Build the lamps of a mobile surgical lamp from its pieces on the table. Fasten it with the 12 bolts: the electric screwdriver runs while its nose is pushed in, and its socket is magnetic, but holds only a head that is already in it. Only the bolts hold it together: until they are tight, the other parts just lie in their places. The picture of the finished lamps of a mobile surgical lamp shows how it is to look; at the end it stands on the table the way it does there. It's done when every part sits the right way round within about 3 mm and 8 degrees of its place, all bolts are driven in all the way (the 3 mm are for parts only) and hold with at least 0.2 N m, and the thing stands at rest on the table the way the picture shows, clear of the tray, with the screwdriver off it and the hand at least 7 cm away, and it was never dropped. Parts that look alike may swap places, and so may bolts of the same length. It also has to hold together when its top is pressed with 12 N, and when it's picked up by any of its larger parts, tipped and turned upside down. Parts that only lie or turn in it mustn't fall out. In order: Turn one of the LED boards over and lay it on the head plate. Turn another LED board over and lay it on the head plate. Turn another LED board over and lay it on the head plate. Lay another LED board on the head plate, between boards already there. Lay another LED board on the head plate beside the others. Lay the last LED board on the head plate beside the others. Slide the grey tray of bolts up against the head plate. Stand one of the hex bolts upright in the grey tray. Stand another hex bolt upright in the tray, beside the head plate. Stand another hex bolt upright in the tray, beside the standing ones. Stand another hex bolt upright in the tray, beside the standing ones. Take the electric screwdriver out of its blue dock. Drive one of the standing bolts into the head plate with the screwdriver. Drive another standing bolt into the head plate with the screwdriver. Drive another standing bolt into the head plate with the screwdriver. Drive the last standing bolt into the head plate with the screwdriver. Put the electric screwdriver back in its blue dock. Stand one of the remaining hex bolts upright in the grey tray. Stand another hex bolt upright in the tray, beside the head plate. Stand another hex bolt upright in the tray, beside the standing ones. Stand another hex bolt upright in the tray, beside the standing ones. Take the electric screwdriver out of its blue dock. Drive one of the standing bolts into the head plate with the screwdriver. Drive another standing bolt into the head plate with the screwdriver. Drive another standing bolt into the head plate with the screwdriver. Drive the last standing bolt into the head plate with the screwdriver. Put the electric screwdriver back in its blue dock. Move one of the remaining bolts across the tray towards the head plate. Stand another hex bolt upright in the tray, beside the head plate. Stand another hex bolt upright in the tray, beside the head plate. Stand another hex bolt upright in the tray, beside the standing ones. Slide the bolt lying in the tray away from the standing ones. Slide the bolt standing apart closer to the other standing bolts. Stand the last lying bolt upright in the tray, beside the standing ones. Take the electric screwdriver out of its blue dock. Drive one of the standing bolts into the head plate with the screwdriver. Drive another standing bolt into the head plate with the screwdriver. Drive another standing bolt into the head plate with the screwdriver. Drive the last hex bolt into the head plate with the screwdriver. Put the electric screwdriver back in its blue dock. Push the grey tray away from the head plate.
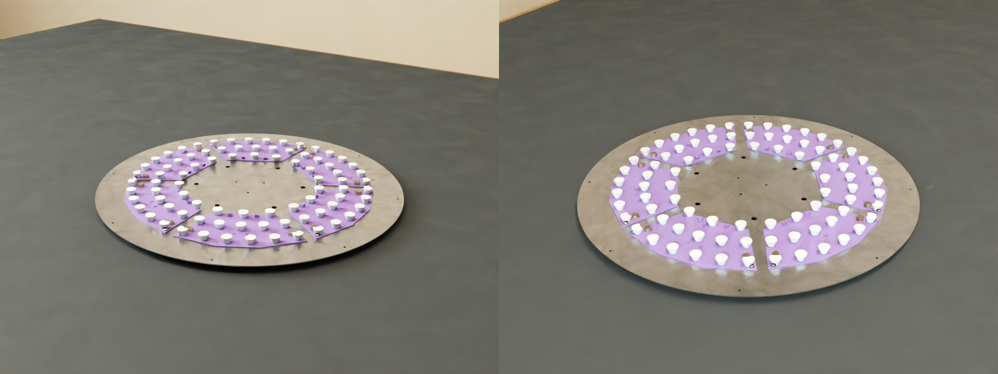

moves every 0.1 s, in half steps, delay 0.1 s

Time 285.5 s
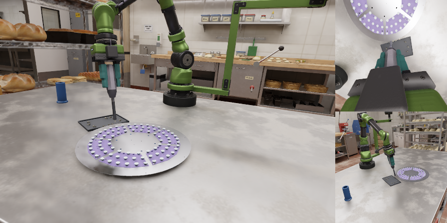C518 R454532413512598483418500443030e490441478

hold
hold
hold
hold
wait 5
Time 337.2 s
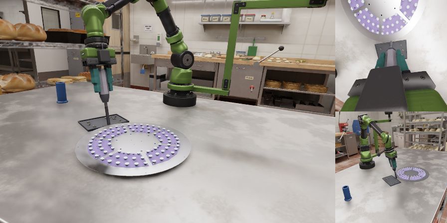C518 R448536410514598485426501433030e483445474

R504500501
R504500499
R501500498
R499502498
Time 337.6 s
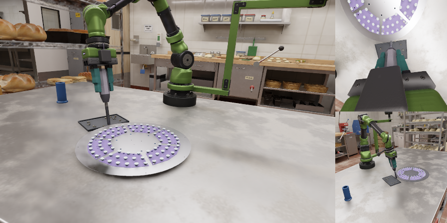C518 R449535410513598485426500433030e484445474

hold
hold
hold
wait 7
R499506498
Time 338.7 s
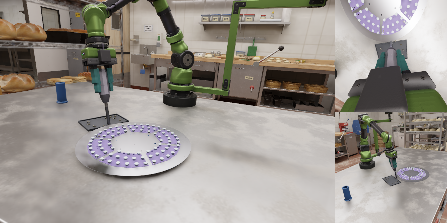C518 R449535410514598486426501433030e483445473

R501512498
hold
R502508499
hold
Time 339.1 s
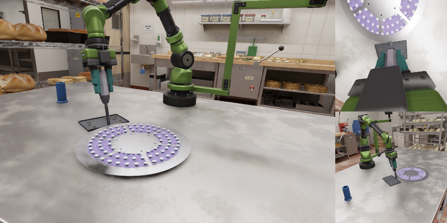C518 R449536409514598485426500433030e483445473

hold
R502492501
R501476502
R503470497499498498500
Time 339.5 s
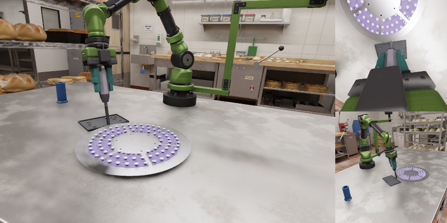C518 R449535410514598485426500433030e483445474

R506468490
R504478493
R501490498
R500496500
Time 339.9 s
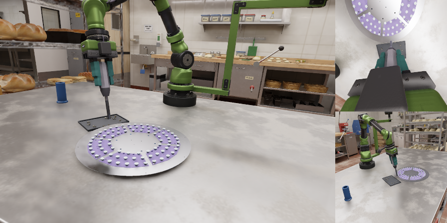C518 R450530408514598485426500432030e485444474

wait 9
R500500500
R497502503
R496506507
R494508508
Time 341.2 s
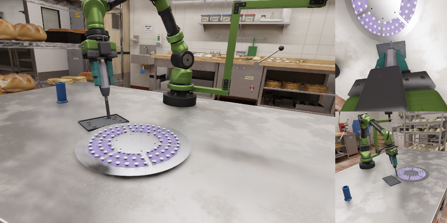C518 R449531409514598485426500432030e485444474

R495506505
R493506506
R495506505
R499508502
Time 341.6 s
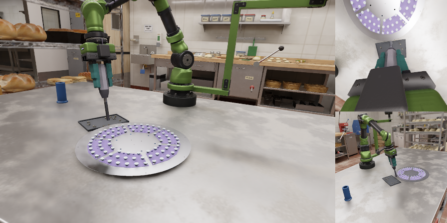C518 R448532410514598485426500432030e484444474

R502510499
R502508499
R502506499
R502506499
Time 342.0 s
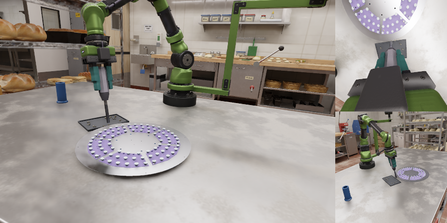C518 R448534410514598485426500432030e484445474

R502506499
R502504499
R501504498
hold
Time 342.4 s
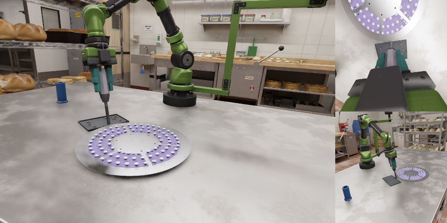C518 R448535410514598485426500432030e483445474

R500498500
hold
hold
hold
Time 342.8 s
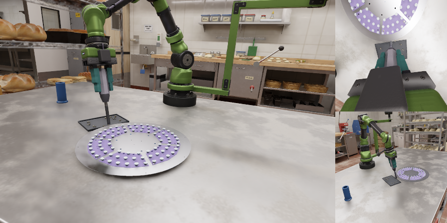C518 R448535410514598485426500432030e483445474

hold
hold
hold
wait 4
R498500499
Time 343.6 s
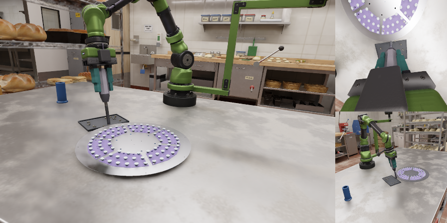C518 R448535410514598485426500432030e483445474

R495500495
R495502497
R499502502
R501502504
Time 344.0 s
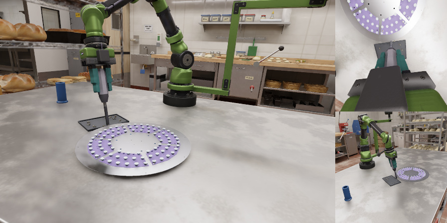C518 R448535409514598485426500432030e483445473

R502502506
R503502503
R504502501
R504500499
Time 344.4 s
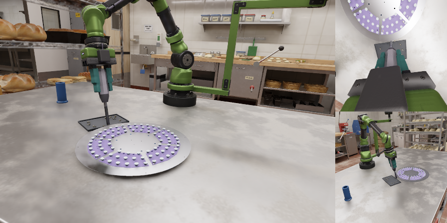C518 R448536410514598484426500432030e483445474

R503500497
R501500496
R499500496
R497500497
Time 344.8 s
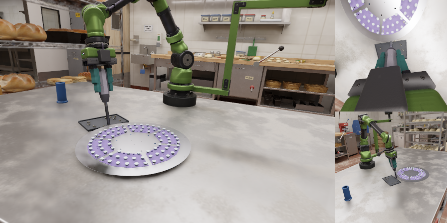C518 R448535409514598485426500432030e483445473

R496500499
R496500501
R497502503
R501502502
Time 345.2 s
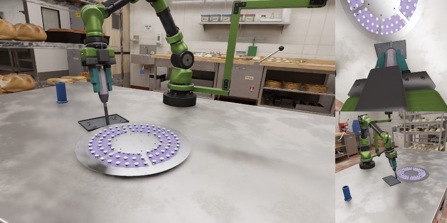C518 R448535409514598485426500432030e483445473

R502500501
hold
hold
hold
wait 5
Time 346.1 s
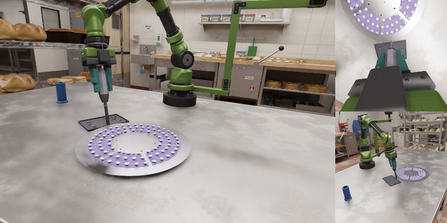C518 R448535410514598485426500432030e483445474

hold
hold
R500502500
R502508499
R501512498
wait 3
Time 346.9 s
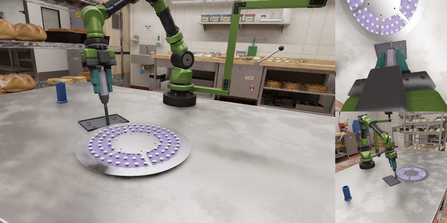C518 R448536409514598485426500432030e482445473

R500500500
R501486502501502502500
R501472502
R503464495
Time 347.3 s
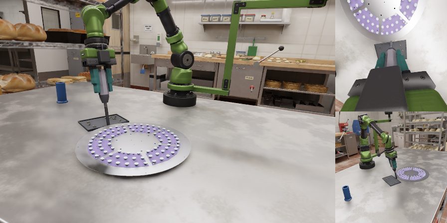C518 R448535410514598485426500433030e483445474

R506468492
R507482494
hold
hold
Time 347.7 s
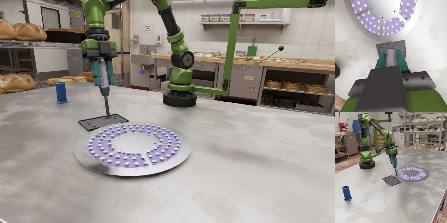C518 R449530409513598485426500433030e485444474

hold
hold
hold
hold
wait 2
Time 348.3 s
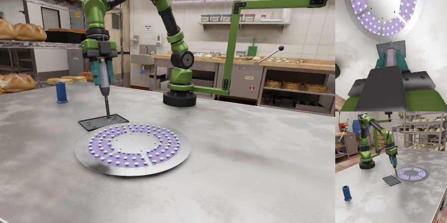C518 R449530409513598485426500433030e485444474

hold
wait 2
R502498499502502499500
R515498494504512501500
R532498489507522504500
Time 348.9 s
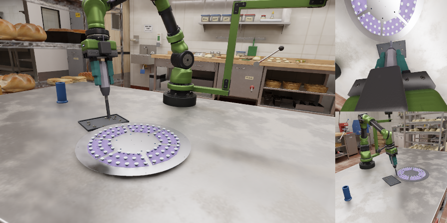C518 R450530408513598486425501434030e485444474

R554494484513536509500
R569492479515548510500
R576492475517552510500
R569496479519548507500
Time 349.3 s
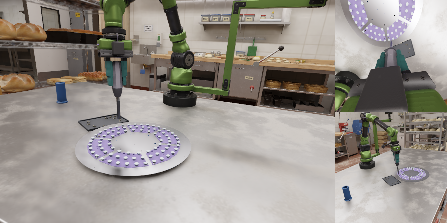C518 R464529404503600495407500464030e496441471

R546506488513532503500
R522518496506516500500
R506514500502506499500
hold
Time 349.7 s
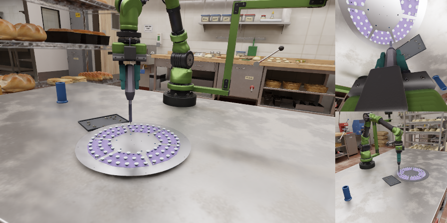C518 R471531402501600501402501479030e497442467

hold
hold
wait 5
R500500500
R496504501
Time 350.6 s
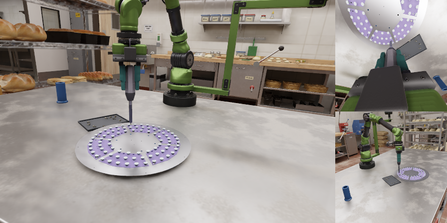C518 R471531402501600501402501479030e497442467

R494508502
R496510501
R498508501
R500506500
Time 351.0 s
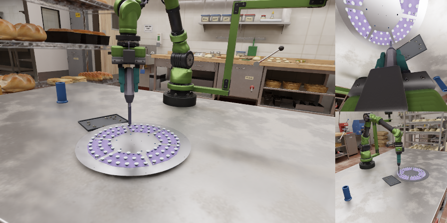C518 R470533402501600501402501479030e497442467

R500506500
hold
hold
R500500500
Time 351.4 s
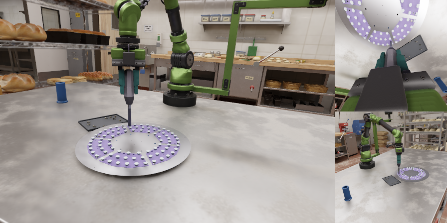C518 R470534402501600501402501479030e496442466

R500502500
R500498500
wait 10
R501500502
R499500504
hold
hold
R498500501
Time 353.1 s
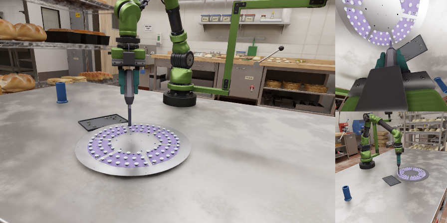C518 R470534403501600500402501479030e496442467

R498500499
R499500498
R501500498
R502500499
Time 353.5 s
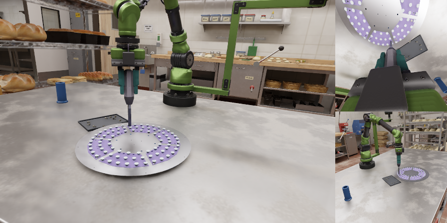C518 R470534403501600501402501479030e496442466

R502500501
R501500504
hold
R499500502
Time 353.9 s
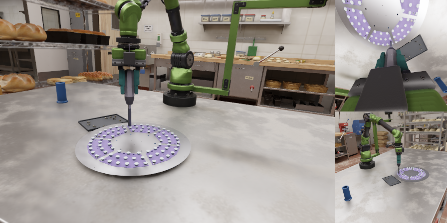C518 R470534403501600500402501479030e497442467

hold
R498502501
R500506500
R500508500
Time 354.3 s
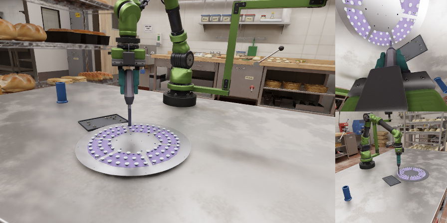C518 R470534403501600500402501479030e496442467

R501510502
R501510502
hold
R500506500
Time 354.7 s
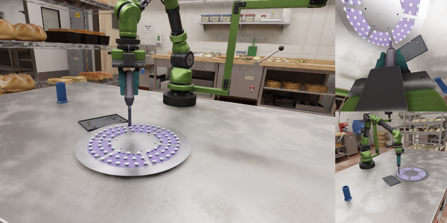C518 R470535403501600500402501479030e496442466

hold
hold
R500508500
hold
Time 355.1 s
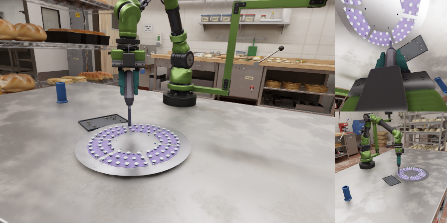C518 R470535403501600501402501479030e496442466

hold
hold
R500508500
hold
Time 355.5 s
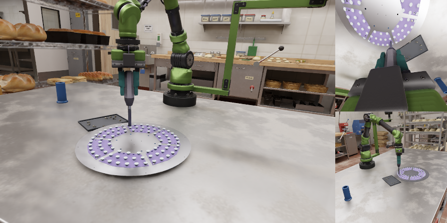C518 R470535403501600501402501479030e496443466

R501508502
hold
hold
R500508500
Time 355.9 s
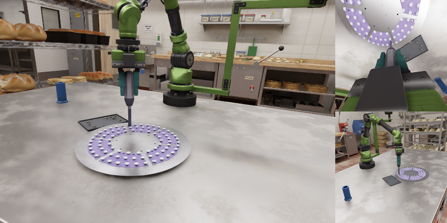C518 R470536403501600501402501479030e496443466

hold
hold
hold
R501508502
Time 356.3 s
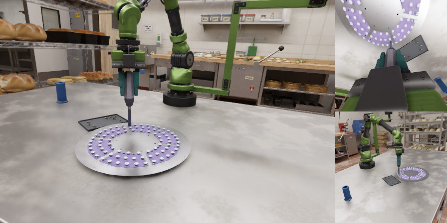C518 R470536403501600501402501479030e496443466

hold
hold
R500508500
hold
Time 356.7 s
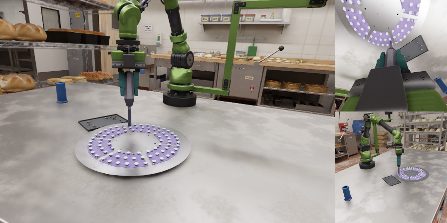C518 R470536403501600501402501479030e496443466

R501508502
hold
hold
R500508500
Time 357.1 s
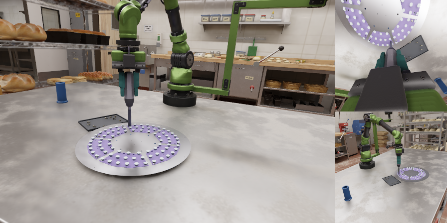C518 R470536403501600501402501479030e496443466

hold
hold
R498508501
hold
